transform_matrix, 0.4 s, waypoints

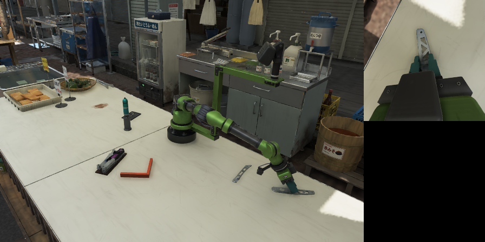R -17 669 21, -36 43 -83, 77 64 0, 23. Camera 954 982 785, -62 -64 -45, -72 69 1
matrix: -0.532 0.767 -0.360 -0.017 0.635 0.642 0.430 0.669 0.561 0.000 -0.828 0.021; gripper: 0.023

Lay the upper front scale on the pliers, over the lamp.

matrix: -0.533 0.766 -0.359 -0.016 0.634 0.643 0.430 0.668 0.560 0.001 -0.828 0.041; gripper: 0.017
